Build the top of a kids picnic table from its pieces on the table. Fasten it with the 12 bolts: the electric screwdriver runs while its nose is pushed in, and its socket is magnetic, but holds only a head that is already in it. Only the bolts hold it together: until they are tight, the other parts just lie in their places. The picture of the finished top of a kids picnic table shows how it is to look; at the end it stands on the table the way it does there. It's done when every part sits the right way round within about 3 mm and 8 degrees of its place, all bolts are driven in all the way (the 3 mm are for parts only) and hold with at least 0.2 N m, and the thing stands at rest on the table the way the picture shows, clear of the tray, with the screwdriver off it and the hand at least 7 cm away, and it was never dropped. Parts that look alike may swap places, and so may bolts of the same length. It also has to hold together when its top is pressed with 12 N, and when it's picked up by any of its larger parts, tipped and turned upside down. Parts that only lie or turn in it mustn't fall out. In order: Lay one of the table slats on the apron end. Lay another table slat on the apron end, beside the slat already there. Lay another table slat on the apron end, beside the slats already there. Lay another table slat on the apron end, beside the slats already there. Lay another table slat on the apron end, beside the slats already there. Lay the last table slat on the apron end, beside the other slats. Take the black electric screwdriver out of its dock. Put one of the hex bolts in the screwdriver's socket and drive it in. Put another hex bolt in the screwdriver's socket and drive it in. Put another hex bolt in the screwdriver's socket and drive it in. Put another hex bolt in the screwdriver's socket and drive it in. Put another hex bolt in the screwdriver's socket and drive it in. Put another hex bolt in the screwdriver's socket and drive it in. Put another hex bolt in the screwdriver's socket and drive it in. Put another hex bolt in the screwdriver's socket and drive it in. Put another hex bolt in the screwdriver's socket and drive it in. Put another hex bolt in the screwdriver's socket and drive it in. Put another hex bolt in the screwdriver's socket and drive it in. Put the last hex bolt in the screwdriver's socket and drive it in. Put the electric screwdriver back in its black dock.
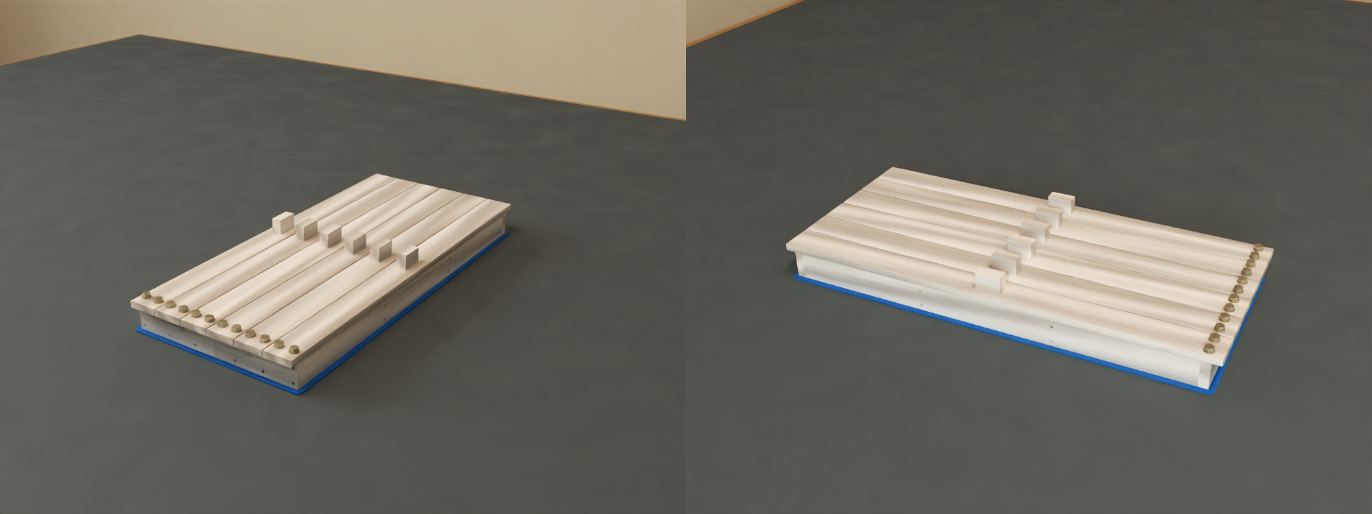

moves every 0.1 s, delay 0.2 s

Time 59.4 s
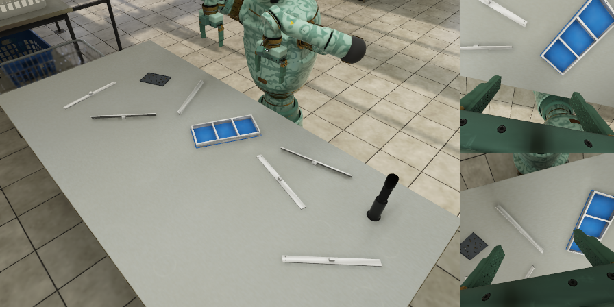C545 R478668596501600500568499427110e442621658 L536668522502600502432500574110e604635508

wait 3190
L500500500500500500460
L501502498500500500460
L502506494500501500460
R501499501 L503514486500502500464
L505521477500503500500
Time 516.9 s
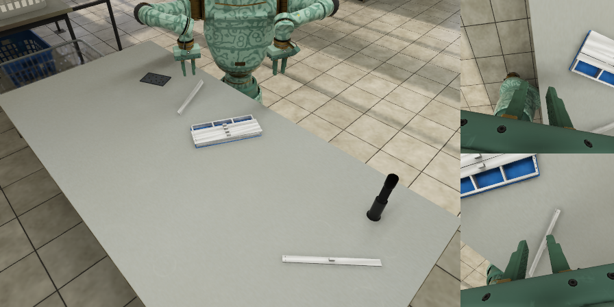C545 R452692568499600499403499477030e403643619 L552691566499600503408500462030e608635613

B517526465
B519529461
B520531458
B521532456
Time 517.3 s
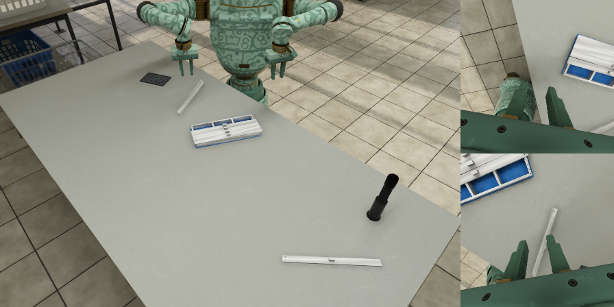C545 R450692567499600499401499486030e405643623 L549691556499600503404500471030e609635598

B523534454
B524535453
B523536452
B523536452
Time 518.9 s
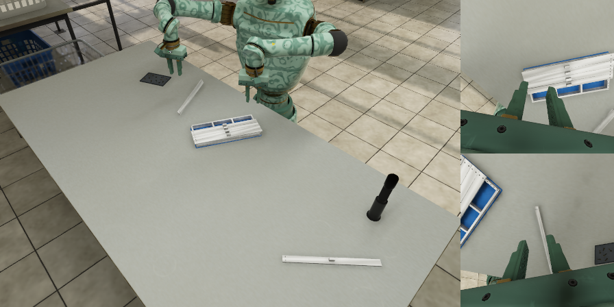C545 R438692569499600499406499534030e424643640 L520691513501600503402500519030e592635522

B502504495
B500504495
B499510488
B498519478
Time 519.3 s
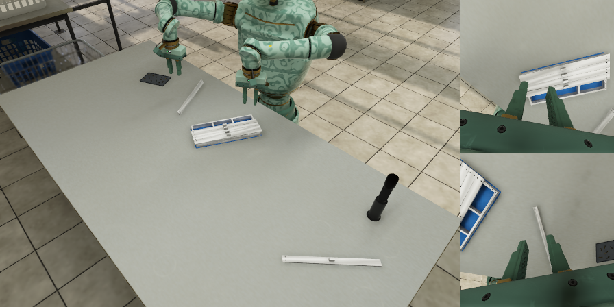C545 R437692570499600499407499537030e427643641 L518691511501600503403500522030e590635517

B498529468
B498538459
B497545450
B497551442
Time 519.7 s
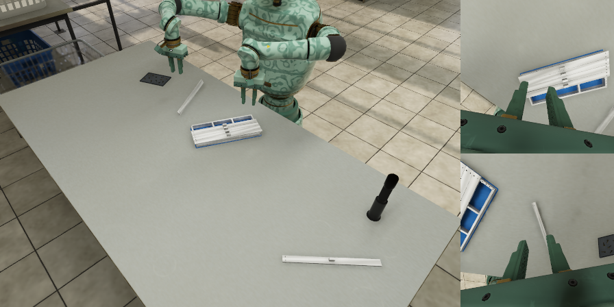C545 R440692575499600499410499544030e437643647 L516691510501600503404500530030e588635509

B497557436
B497561433
B497562431
B497563430
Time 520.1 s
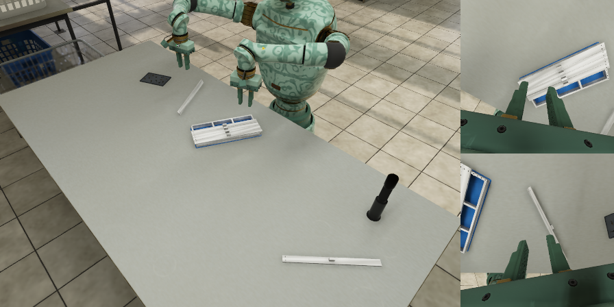C545 R447692584499600500418499557030e452643655 L512691509502600503410500544030e584635498

B497561432
B497558436
B497554440
B497549446
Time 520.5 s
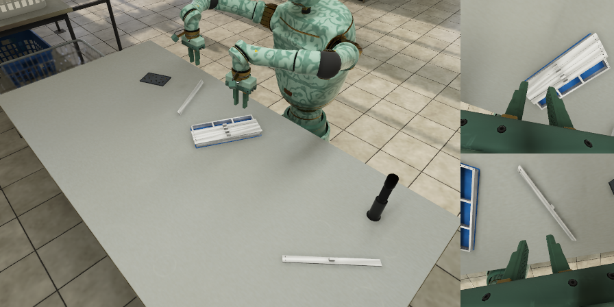C545 R459692594498600500431499573030e479643663 L508691507502600503421500561030e576635482

B498542454
B498533463
B498524473
B498514484
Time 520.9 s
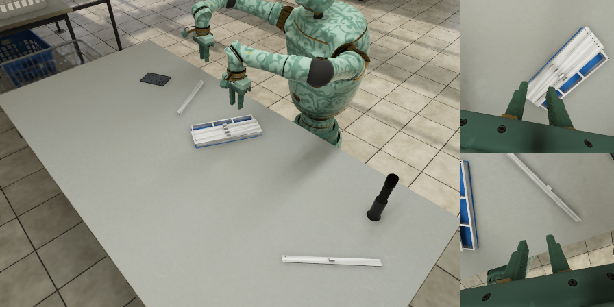C545 R470692600498600500444499583030e500643666 L504691507503600502431500573030e567635471

hold
hold
hold
hold
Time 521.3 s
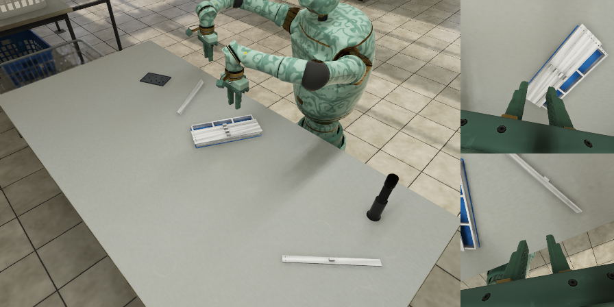C545 R474692602498600500448499586030e507643666 L502691507503600502436500577030e564635468

hold
hold
hold
hold
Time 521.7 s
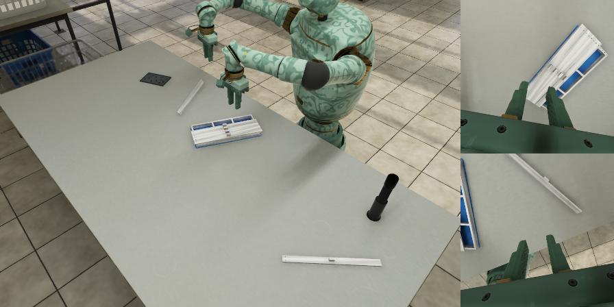C545 R473692602499600500448499586030e507643666 L502691507503600502436500576030e564635468

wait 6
L501500499500501500504
L504501494500503500500
L508503487500506499500
L513507478501511498500
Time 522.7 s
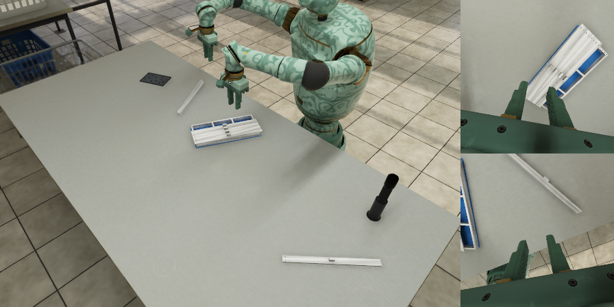C545 R473692602499600500448499586030e507643666 L503691507503600502436500577034e564635468

L518510469502516498500
L523512462502519498500
L526512458501521497500
L526512458500521497500
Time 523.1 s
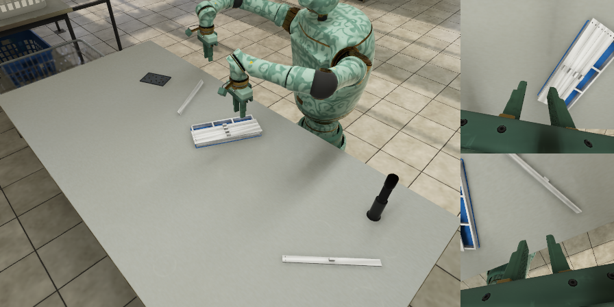C545 R473692602499600500448499586030e507643666 L509695496505600503452500588034e570639461

L525511459501520497500
L526511458501520497500
L527511457500521496500
L527511456499522496500
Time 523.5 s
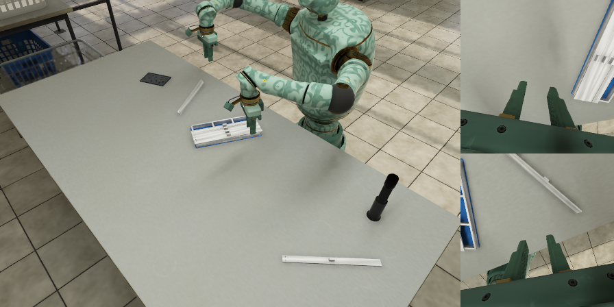C545 R473692602499600500448499586030e507643666 L521701475511599502484500599034e585648450

L527512456499522496500
L527513457499521497500
L526512457499521497500
L525513456499522497500
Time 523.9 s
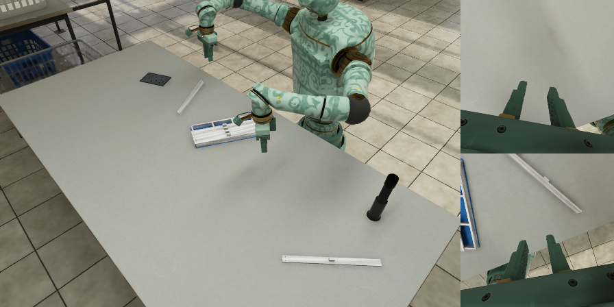C545 R473692602499600500448499586030e507643666 L532706456516599497516500599034e597653445

L524513456499522497500
L524512457498521497500
L523512458498520497500
L523513458497521497500
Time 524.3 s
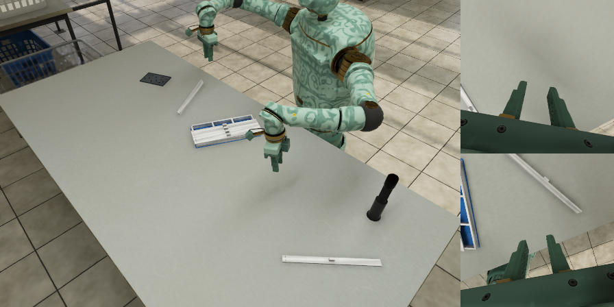C545 R473692602499600500448499586030e507643666 L541711440518598492543500590034e604657444

L524513457497521498500
L525512456497522498500
L525511455497522498500
L524512454497522498500
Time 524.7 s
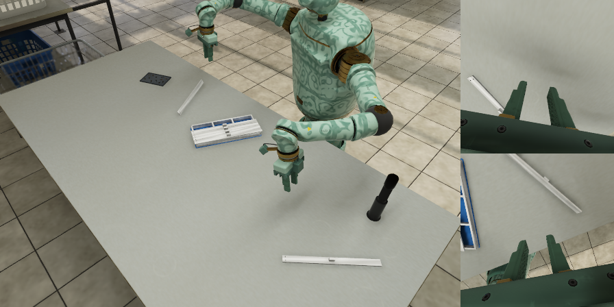C545 R473692602499600500448499586030e507643666 L553717419518597482572500570034e614661443

L524513454497522499500
L525513454497522499500
L525513454496522499500
L523513455496522500500
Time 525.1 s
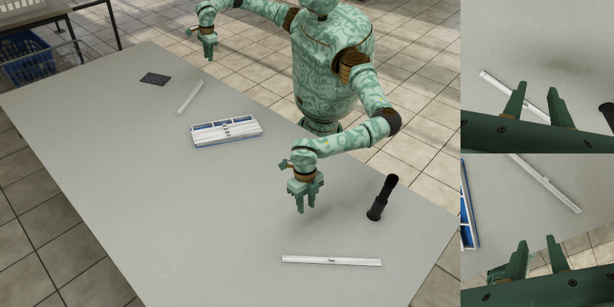C545 R473692602499600500448499586030e507643666 L562722402514596475588499547034e620663443

L522512456496522500500
L521511457496522500500
L520512459496520501500
L516513468496516501500
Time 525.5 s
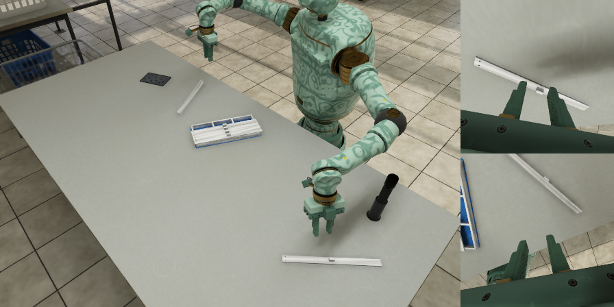C545 R473692602499600500448499586030e507643666 L572728382507594467599499516034e624664443

L511514478497511501500
L505515487498507501500
L501515494
L500512498499501500500
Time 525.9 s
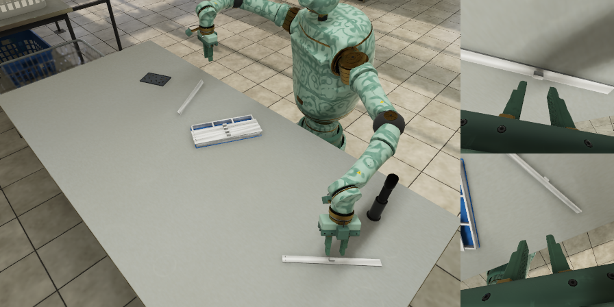C545 R473692602499600500448499586030e507643666 L578735369499593463600499494034e623667443

L500507499
L499503500
hold
hold
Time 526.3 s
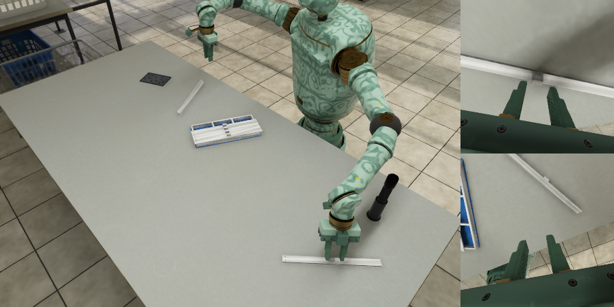C545 R473692602499600500448499586030e507643666 L578738369498593463600499494034e621668443

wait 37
L500501500
L500502500
L500504501
L500507501e496499500
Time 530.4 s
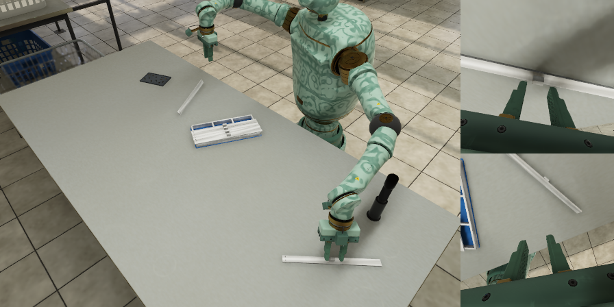C545 R473692602499600500448499586030e507643666 L578739369498593463600499494034e621668443

L500508500
L500505500
L500503501
hold
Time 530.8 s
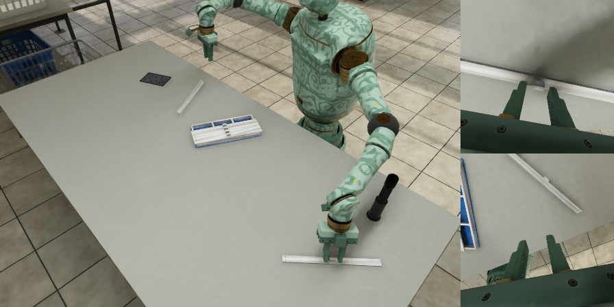C545 R473692602499600500448499586030e507642666 L578741369498593463600499494034e619668443

hold
L501500500500500500466
hold
hold
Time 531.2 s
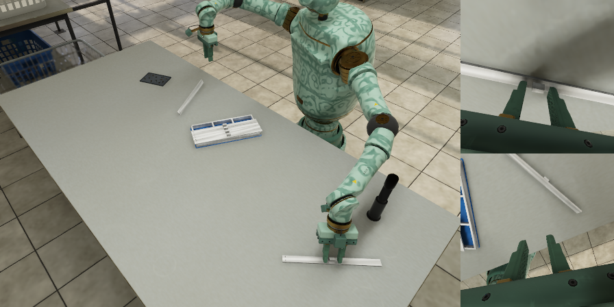C545 R473692602499600500448499586030e507643666 L578742369498593463600499494034e619669443

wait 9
L500499501
L500496501
L500491500
L500483501
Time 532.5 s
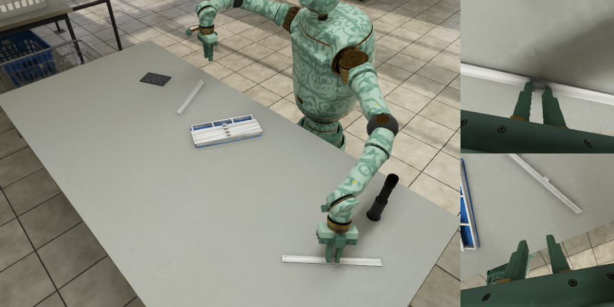C545 R473692602499600500448499586030e507643666 L578742369498593463600499494017e619669443

L499476504
L495475511
L490479520500499501500
L484486530500498500500
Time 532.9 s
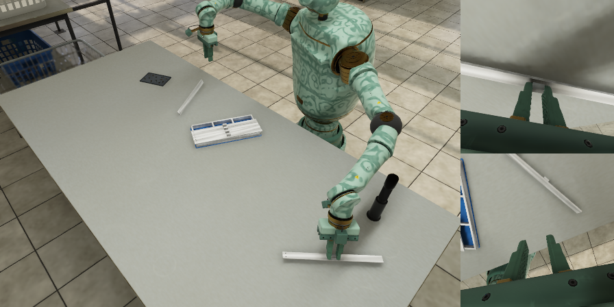C545 R473692602499600500448499586030e507643666 L577735370498593462600499494017e624665443

L480492539501498500500
L476497545501498500500
L474500548501497500500
L473501549501497500500
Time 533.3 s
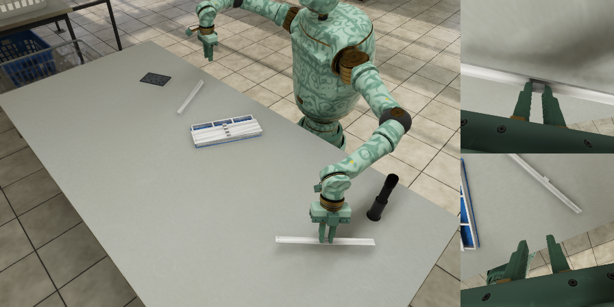C545 R473692602499600500448499586030e507643666 L570729384499592462600500496017e629663444

L474500549501497500500
L475500547
L475501546500498500500
L476501546500497499500
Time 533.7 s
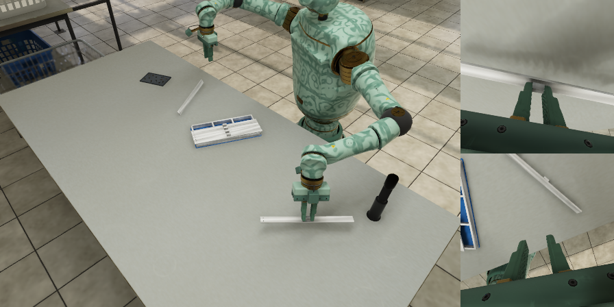C545 R473692602499600500448499586030e507643666 L561729402500592462600500500017e628663444

L476500547501497499500e478502498
L476500547501497500500
L476501547
L477501548500498500500
